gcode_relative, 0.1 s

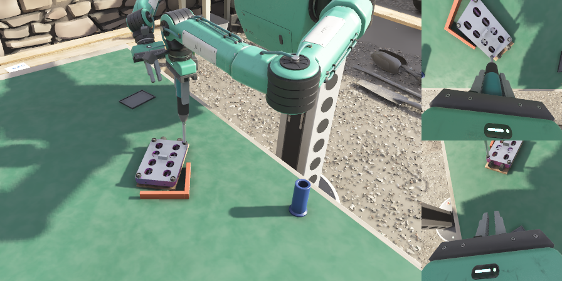R 417 -241 878, 11 63 -77, 99 -16 0, 14. L 478 39 959, -1 0 -100, -16 -99 0, 34. Base. Camera 975 886 1527, -46 -66 -59, -82 57 0

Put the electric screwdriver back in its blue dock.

T2 G91 G1 X0.0 Y0.0 Z0.0 A0.0 B0.0 C0.0 S24.2
